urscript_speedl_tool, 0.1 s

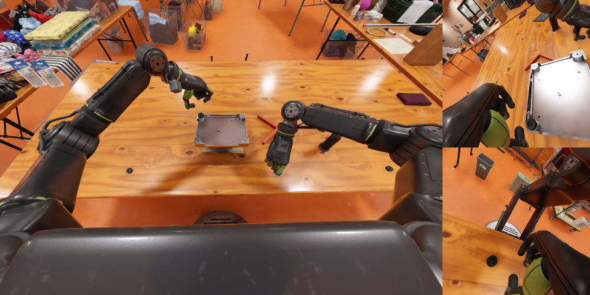R 219 543 254, 1 100 5, -28 5 -96, 22, tips 17 21 106, 17 72 108, 6 43 75, -10 40 66, -21 39 59. L -86 407 445, 1 100 0, -86 0 -52, 22, tips 17 -21 106, 17 -73 107, 7 -44 74, -10 -41 65, -21 -39 60. Base. Head -1 58. Camera 603, 0 85 52, 100 0 0

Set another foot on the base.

speedl(in_tool([0.023, 0.013, 0.020, -0.15, 0.03, 0.11]), a=5) # right
rq_move(197) # right
set_thumb([0.000, 0.000, 0.000]) # right
set_index([0.000, 0.000, 0.000]) # right
set_middle([0.000, 0.000, 0.000]) # right
set_ring([0.000, 0.000, 0.000]) # right
set_little([0.000, 0.000, 0.000]) # right
speedl(in_tool([0.000, 0.000, 0.000, 0.00, 0.00, 0.00]), a=5) # left
rq_move(199) # left
set_thumb([0.000, 0.000, 0.000]) # left
set_index([0.000, 0.000, 0.000]) # left
set_middle([0.000, 0.000, 0.000]) # left
set_ring([0.000, 0.000, 0.000]) # left
set_little([0.000, 0.000, 0.000]) # left
set_base([0.000, 0.000, 0.00])
set_head([0.00, 0.00])
